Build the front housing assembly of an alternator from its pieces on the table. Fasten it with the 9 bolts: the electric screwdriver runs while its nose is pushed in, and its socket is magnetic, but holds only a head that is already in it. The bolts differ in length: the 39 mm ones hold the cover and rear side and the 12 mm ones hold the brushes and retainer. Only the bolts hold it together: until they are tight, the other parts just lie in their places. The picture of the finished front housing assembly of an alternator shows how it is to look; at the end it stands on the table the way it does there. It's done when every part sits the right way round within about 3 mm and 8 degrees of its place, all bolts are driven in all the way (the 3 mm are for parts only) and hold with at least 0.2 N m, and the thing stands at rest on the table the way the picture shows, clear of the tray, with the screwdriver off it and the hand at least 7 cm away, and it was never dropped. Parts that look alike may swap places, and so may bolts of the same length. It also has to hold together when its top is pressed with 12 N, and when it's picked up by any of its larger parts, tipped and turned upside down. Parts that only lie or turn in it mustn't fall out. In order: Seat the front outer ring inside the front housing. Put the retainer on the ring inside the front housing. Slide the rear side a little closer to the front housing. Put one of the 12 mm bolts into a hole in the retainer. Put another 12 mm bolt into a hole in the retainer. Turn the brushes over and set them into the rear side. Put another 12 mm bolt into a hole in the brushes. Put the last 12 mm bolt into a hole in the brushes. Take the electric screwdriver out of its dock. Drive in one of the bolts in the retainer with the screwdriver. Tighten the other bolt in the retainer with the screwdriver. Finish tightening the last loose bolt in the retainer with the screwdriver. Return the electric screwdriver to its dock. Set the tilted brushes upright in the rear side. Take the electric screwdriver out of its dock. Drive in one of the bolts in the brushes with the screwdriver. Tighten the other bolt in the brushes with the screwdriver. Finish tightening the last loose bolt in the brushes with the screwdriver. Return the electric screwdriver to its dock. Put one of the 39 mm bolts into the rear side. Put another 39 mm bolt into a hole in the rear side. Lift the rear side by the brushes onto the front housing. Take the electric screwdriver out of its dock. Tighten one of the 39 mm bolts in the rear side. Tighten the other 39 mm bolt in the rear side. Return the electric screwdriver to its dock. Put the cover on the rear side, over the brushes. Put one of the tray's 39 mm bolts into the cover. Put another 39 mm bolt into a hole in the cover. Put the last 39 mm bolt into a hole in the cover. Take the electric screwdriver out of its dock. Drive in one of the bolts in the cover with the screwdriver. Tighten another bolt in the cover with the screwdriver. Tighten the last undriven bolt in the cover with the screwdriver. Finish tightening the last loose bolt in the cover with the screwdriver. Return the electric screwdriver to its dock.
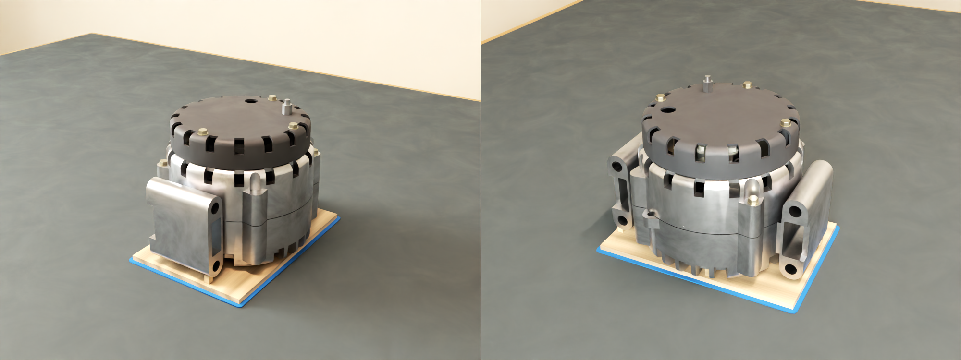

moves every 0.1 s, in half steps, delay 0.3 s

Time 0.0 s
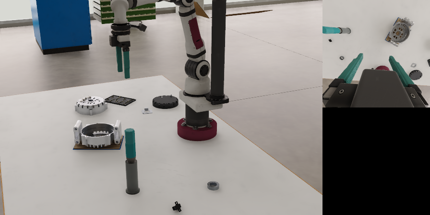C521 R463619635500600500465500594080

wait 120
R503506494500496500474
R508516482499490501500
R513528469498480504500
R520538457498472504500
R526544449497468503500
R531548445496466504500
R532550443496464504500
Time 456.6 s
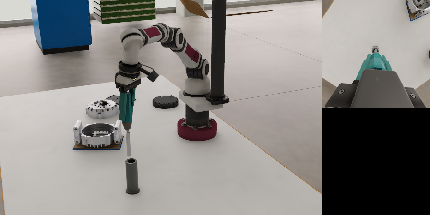C521 R466637577487599507551500586031

R439512582
R442514585500498500500
R448512588
R455510593503498500500
R459512594503498500500
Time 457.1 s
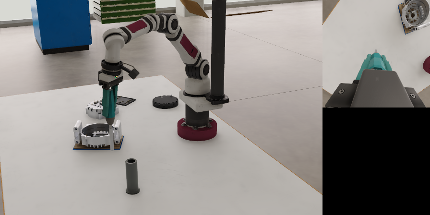C521 R447641600487599506549501587031

R462514594503498500500
R464512595503498500500
R470512595503498500500
R474514596503498500500
R478514598501496499500
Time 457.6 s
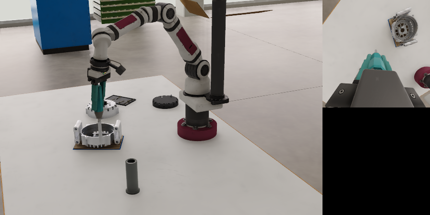C521 R437645623486599506547501588031

R485514600
R491516600503498500500
R496518590
R502518577503498500500
R503522548
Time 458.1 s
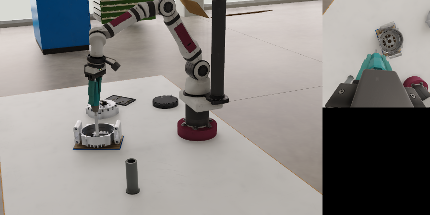C521 R432649649486599505545501589031

R503528521
R501520504
hold
hold
R500498500
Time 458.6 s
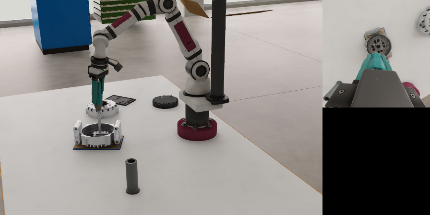C521 R432656663486599506544500590031

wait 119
R501500499
R507504496
R512508495
R507512496
R501514499
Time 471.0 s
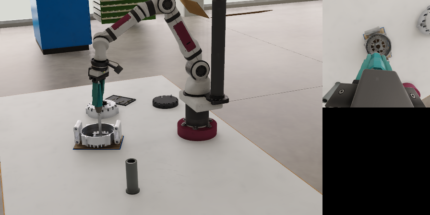C521 R433657663486599507544500590031

R500508500499500499500
hold
hold
hold
hold
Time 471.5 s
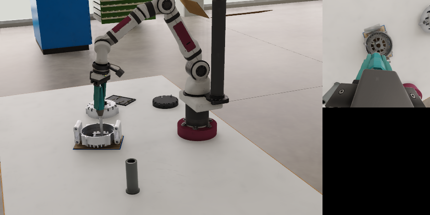C521 R433660663487599506544500590031

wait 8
R501500501
R500504503
R499504501
R500504500
R503504500
R504504502
R504504502
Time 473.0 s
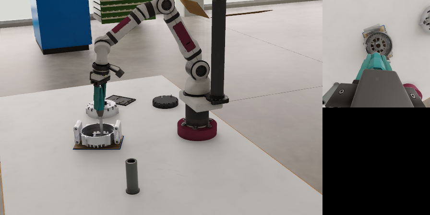C521 R433661663487599506544501590031

R501506501
R501508501
R501510501
R501510499
R500512500
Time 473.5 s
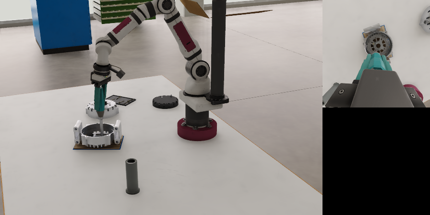C521 R434662663486599506544501590031

hold
hold
hold
hold
hold
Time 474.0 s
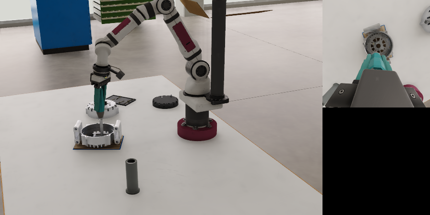C521 R434662663486599506544501590031

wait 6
R503504500
R503478500
R503450500
R500450500
R499464499
R500482500
hold
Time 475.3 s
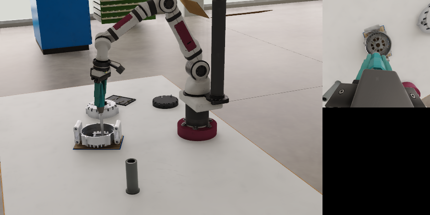C521 R434654663487599506544501590031

hold
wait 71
R492500500
R477506499500502500500
R466512501
R456514502500502503500
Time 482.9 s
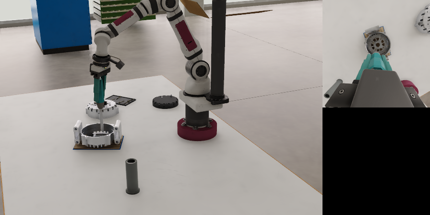C521 R433653663487599506544500590031

R457514504500502503500
R466512504
R479506500
R492502500501502501500
hold
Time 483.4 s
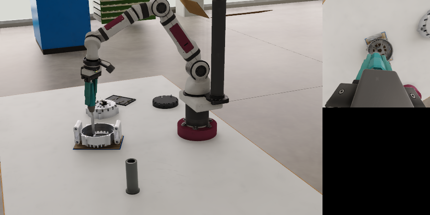C521 R423657664487599506546500589031

R500498500500500500500
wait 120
R507500499
R514504498
R511510498
R504512499
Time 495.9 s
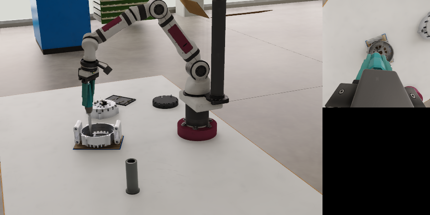C521 R422657664486599507546500589031

R500508500
hold
hold
hold
hold
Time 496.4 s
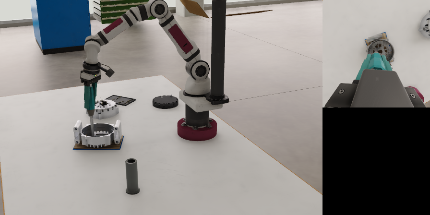C521 R424660663486599507546500589031

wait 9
R500502500
R500504500
R500504500
R500502500
R497502500
R497504500
R500504500
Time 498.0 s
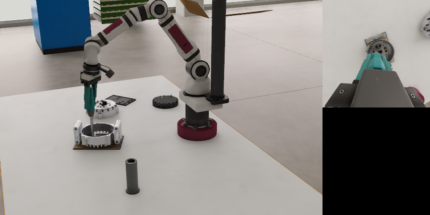C521 R424661663486599507546500589031

R500506500
R500508500
R499508501
R499510501
hold
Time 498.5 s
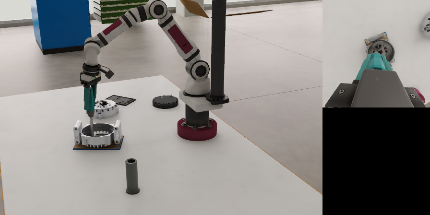C521 R424661663487599507546500589031

hold
hold
hold
hold
hold
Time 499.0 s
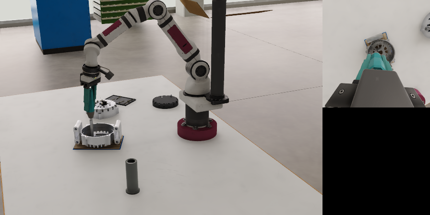C521 R424662663487599507546500589031

hold
hold
hold
hold
hold
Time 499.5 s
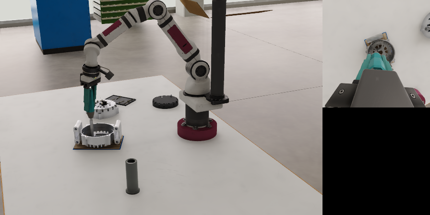C521 R424662663487599507546500589031

hold
hold
hold
hold
hold
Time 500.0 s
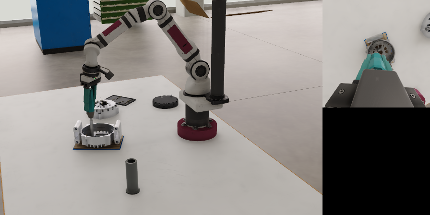C521 R424662663487599507546500589031

hold
hold
hold
hold
hold
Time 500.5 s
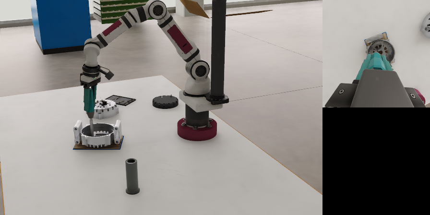C521 R424662663487599507546500589031

hold
hold
hold
hold
hold
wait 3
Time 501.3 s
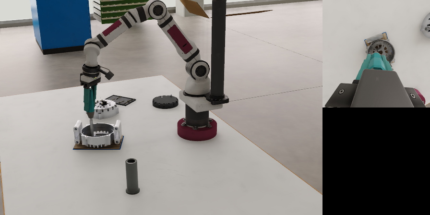C521 R424662663487599507546500589031

hold
hold
hold
hold
hold
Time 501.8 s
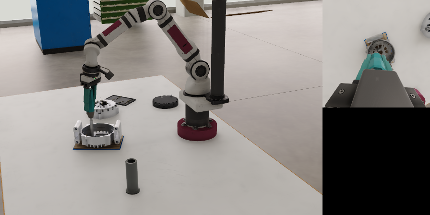C521 R424662663487599507546500589031

hold
hold
hold
hold
hold
hold
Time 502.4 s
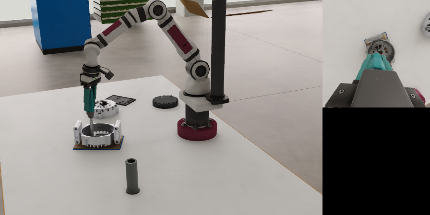C521 R424662663487599507546500589031

hold
hold
hold
hold
hold
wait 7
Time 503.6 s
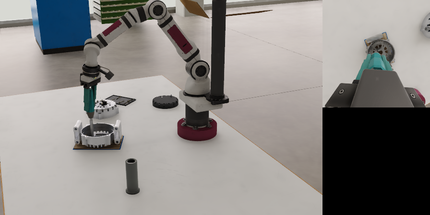C521 R424662663487599507546500589031

hold
hold
hold
hold
hold
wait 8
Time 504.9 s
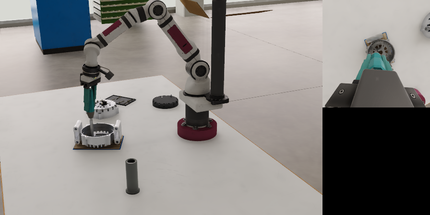C521 R424662663487599507546500589031

hold
hold
hold
hold
hold
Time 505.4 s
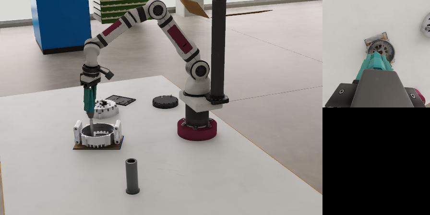C521 R424662663487599507546500589031

hold
hold
hold
hold
hold
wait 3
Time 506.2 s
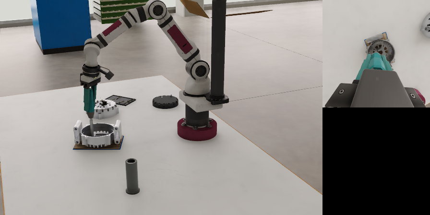C521 R424662663487599507546500589031

hold
hold
hold
hold
hold
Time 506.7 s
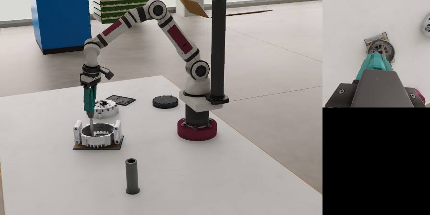C521 R424662663487599507546500589031

hold
hold
hold
hold
hold
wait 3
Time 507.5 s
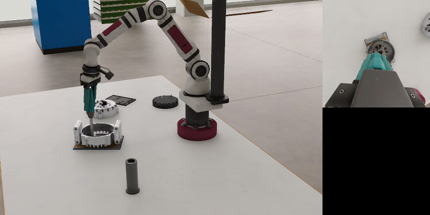C521 R424662663487599507546500589031

hold
R500506500
hold
R500506500
hold
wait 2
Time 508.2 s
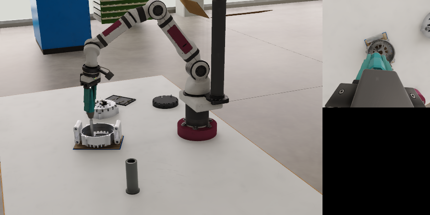C521 R424663663487599507546500589031

hold
hold
hold
hold
hold
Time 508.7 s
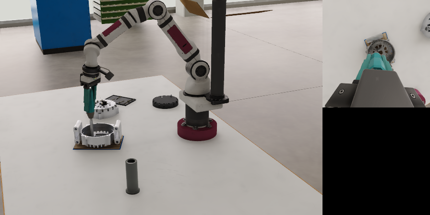C521 R424663663487599507546500589031

hold
hold
hold
hold
hold
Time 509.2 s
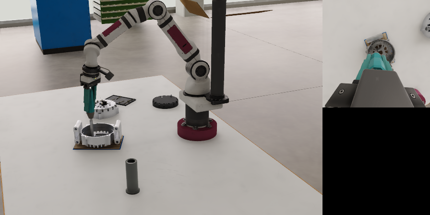C521 R424663663487599507546500589031

hold
hold
hold
hold
hold
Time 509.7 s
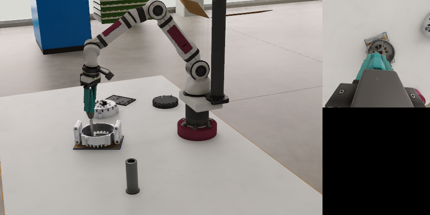C521 R424663663487599507546500589031

hold
hold
hold
hold
hold
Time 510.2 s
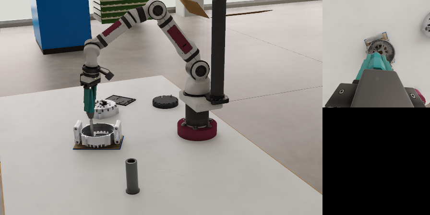C521 R424663663487599507546500589031

hold
hold
hold
hold
hold
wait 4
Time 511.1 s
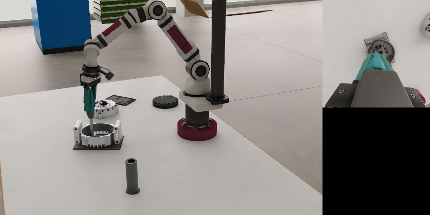C521 R424663663487599507546500589031

hold
hold
hold
hold
hold
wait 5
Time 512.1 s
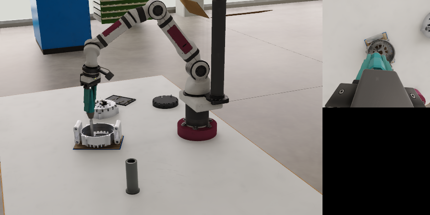C521 R424663663487599507546500589031

hold
hold
hold
hold
hold
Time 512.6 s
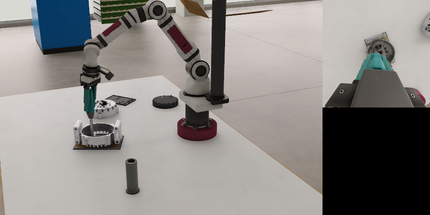C521 R424663663487599507546500589031

hold
hold
hold
R500498500
R499470501
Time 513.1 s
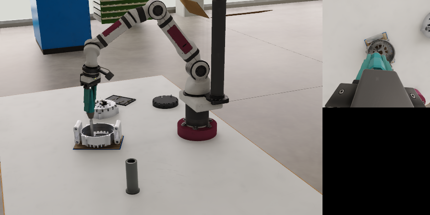C521 R424663663487599507546500589031

R504448502
R521456502500498500500
R534484502500496500500
R537502502
R531508501
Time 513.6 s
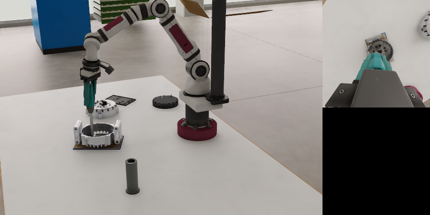C521 R425655664486599506546501589031

R517506501
hold
hold
R500498500500498500500
hold
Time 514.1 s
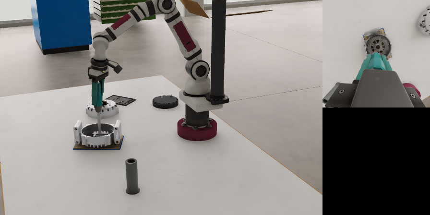C521 R432657664486599506545501589031

hold
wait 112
R503500497
R510504491
R512510489
R506516492
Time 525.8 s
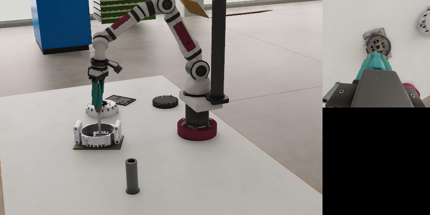C521 R432657664486599506544501590031

R502512496
R500504500
hold
R500498500
hold
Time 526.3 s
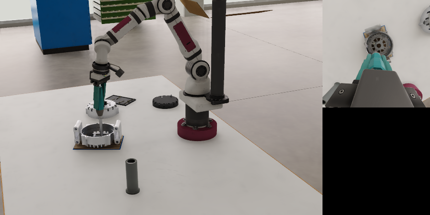C521 R433660662486599506544500590031

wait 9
R500502500
R501504501
R501504501
R501504501
R503504503
R504506504
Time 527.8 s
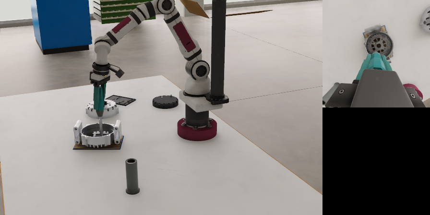C521 R433661662486599506544501590031

R503506503
R501506501
R500506500
hold
hold
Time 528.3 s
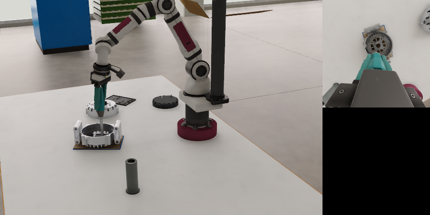C521 R434661663486599506544500590031

hold
hold
hold
hold
hold
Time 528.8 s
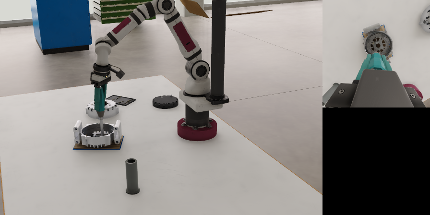C521 R434661663486599506544500590031

hold
hold
hold
hold
hold
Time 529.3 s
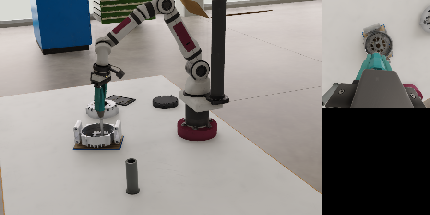C521 R434661663487599506544500590031

hold
hold
hold
hold
hold
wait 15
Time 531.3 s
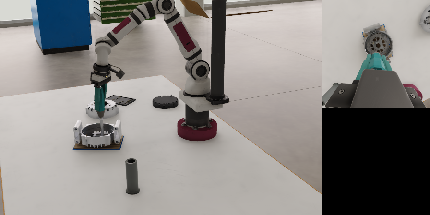C521 R434661663487599506544500590031

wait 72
R500504500
R500506500
hold
hold
hold
